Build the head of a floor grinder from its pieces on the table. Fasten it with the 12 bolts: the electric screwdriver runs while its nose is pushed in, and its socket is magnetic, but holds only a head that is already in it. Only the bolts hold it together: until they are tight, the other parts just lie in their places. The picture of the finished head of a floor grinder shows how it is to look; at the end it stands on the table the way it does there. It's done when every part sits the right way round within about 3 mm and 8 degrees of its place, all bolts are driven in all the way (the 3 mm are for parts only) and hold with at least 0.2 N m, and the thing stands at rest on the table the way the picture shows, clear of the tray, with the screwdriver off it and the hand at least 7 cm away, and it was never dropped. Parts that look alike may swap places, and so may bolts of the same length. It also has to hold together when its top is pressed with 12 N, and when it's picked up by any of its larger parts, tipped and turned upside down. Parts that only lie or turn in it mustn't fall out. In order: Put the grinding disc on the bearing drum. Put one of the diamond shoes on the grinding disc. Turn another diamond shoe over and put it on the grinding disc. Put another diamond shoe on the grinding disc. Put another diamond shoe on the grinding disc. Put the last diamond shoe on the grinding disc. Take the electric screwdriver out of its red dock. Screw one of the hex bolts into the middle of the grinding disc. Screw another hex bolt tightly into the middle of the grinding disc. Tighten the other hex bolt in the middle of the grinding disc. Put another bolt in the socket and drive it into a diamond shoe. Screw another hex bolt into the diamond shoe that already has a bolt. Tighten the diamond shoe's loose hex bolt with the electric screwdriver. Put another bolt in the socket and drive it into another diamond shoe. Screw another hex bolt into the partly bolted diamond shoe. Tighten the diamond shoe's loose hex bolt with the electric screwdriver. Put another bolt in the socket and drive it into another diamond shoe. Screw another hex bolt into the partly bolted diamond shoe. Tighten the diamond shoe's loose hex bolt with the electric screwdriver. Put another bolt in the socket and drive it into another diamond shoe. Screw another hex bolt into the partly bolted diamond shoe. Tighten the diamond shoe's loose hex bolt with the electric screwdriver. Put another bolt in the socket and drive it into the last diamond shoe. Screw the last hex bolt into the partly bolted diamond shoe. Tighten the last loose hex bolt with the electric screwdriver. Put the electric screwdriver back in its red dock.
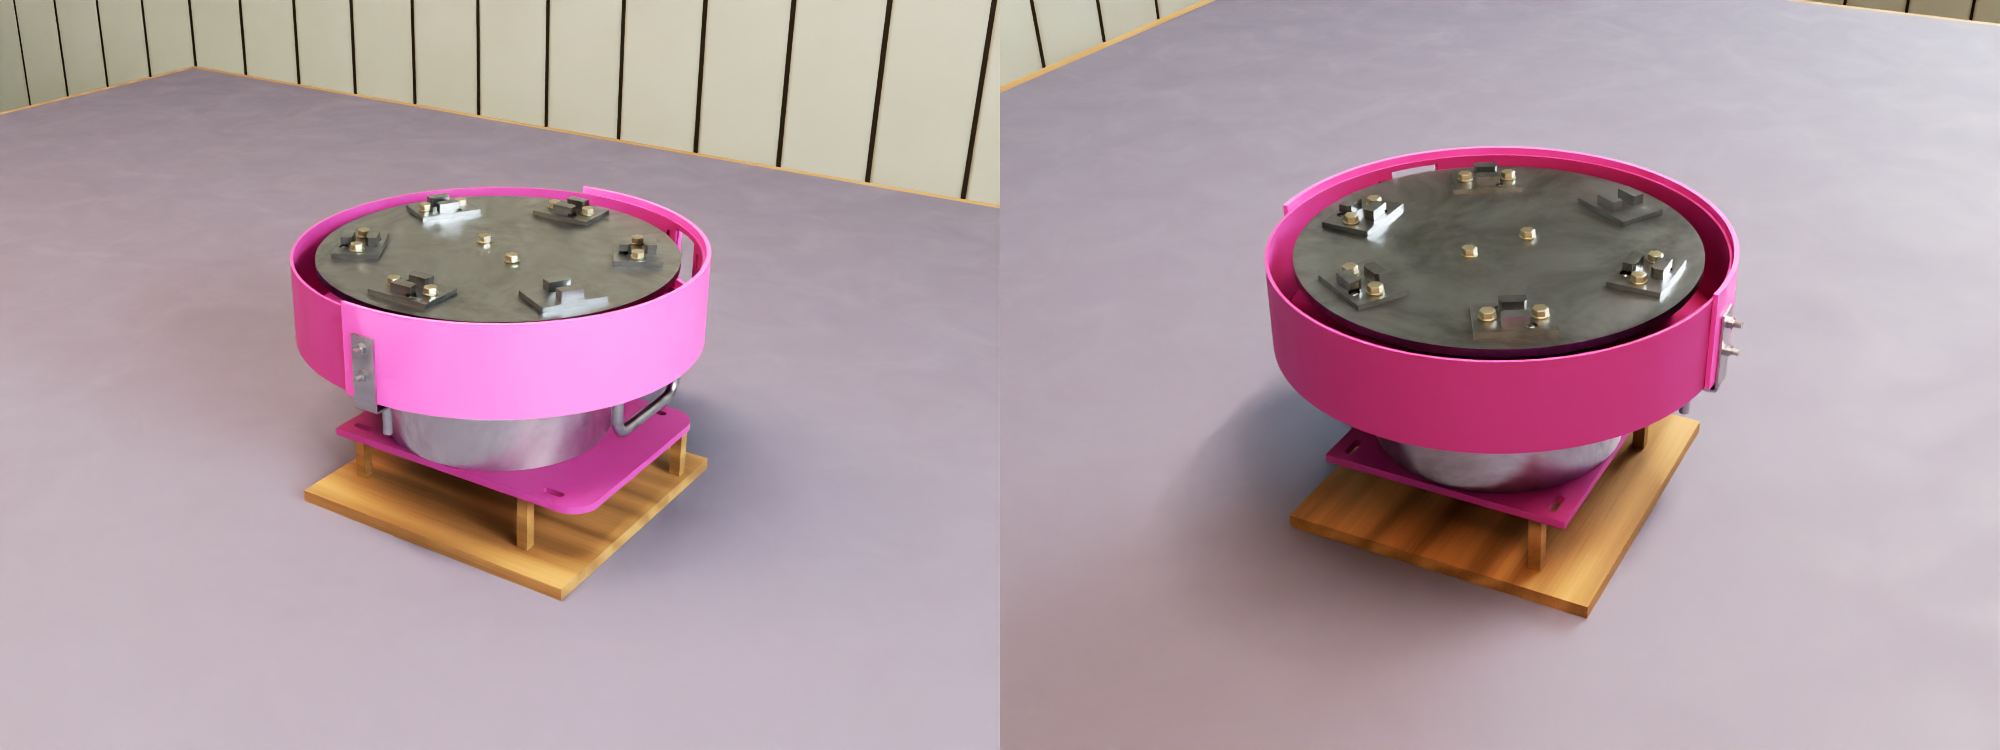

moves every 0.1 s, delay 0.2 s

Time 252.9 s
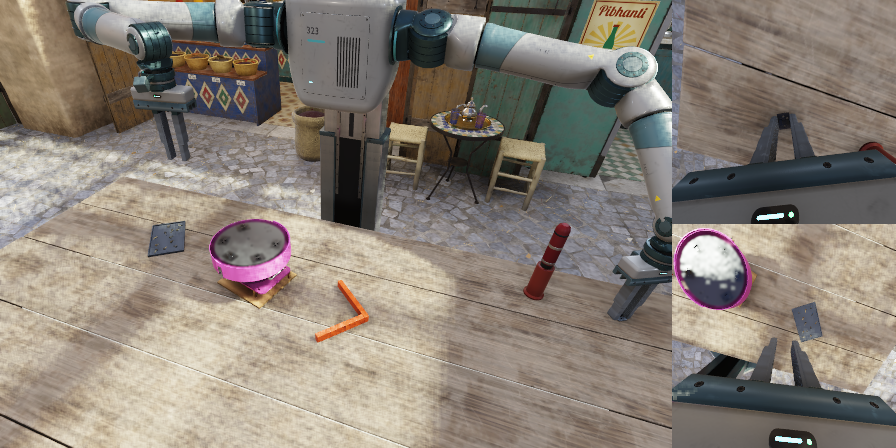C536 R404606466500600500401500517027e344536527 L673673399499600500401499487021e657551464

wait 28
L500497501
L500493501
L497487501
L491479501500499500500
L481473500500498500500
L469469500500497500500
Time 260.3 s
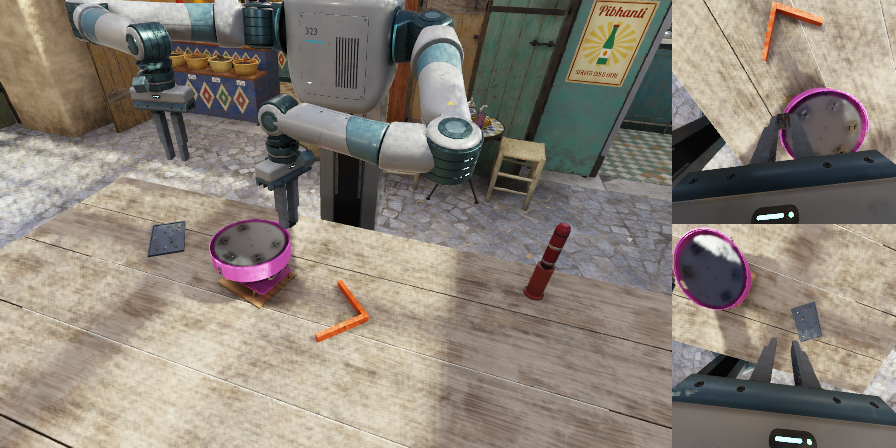C536 R403606466500600500401500517027e344536527 L469633437501600500439500421021e545571408

L471511515500496501500e469535520
L484511509
L493508504
hold
hold
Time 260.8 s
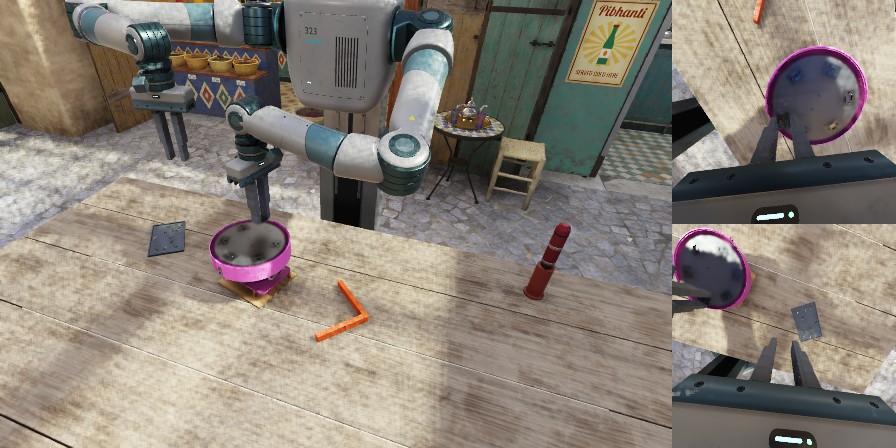C536 R403606466500600500401500517027e344536526 L455637444501600500444501417021e533582415

L501500501
hold
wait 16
L503499500
L506499498
L510500495
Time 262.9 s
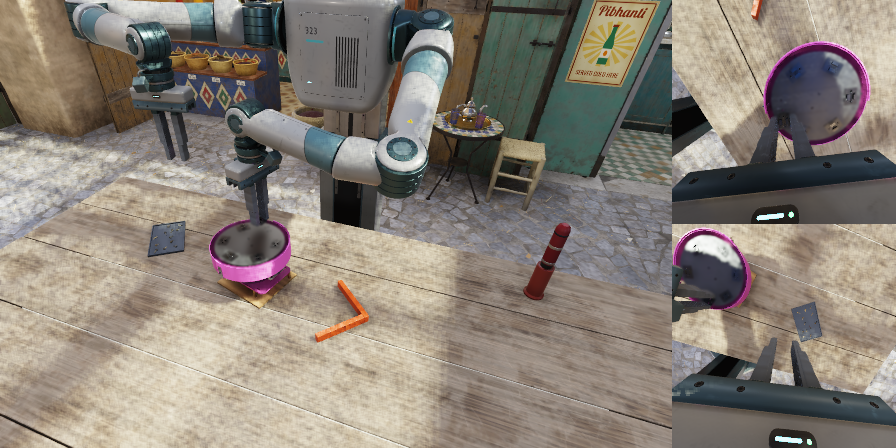C536 R403606466500600500401500517027e344536527 L454638444500600500444500417021e533582415

L513501493
L515502493
L514502494
L510503496500501499500
L506504498
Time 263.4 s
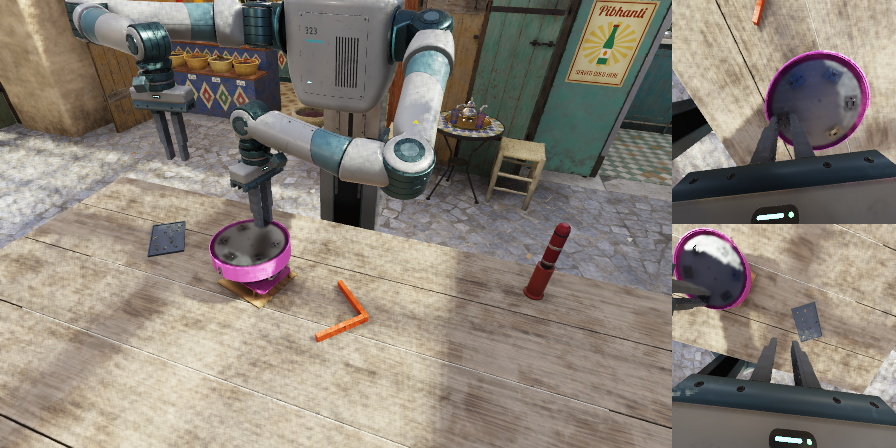C536 R403606466500600500401500517027e344536526 L458639442500600500444500417021e537582414

L503504499
L501503500499500500500
hold
hold
hold
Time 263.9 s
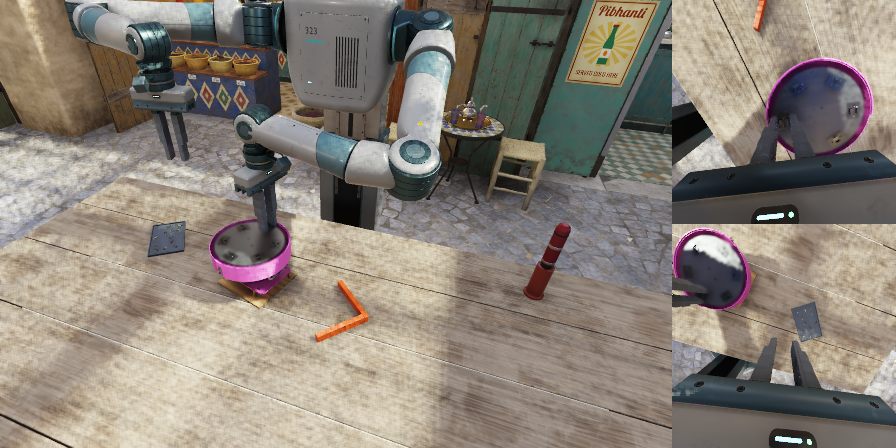C536 R403606466500600500401500517027e344536527 L460641441501600500444501417021e539583414

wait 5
L502500501
hold
L502501501
L501501500
L501502500
hold
